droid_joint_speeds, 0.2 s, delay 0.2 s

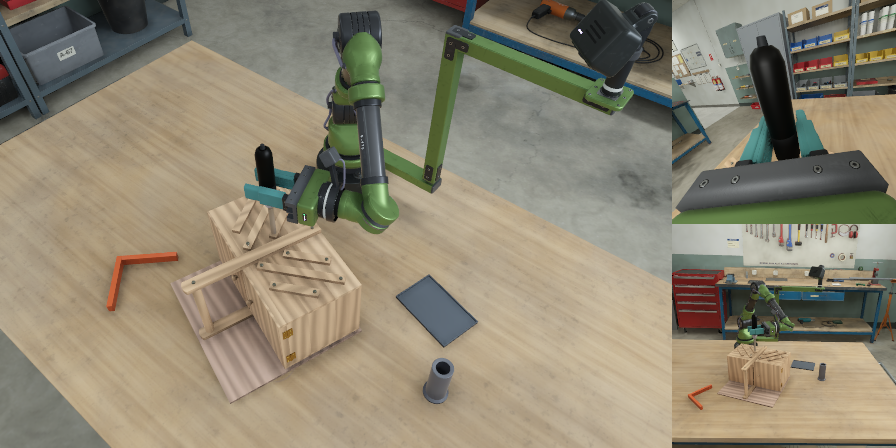R joints -41 26 3 104 -129 140 -101, 376 84 1067, 35 -94 0, -94 -35 0, 34. Camera 813 622 1745, -50 -41 -76, -63 77 0

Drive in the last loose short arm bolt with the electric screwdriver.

[-0.01, 0.00, 0.00, 0.00, 0.00, 0.01, 0.00, 1.00]
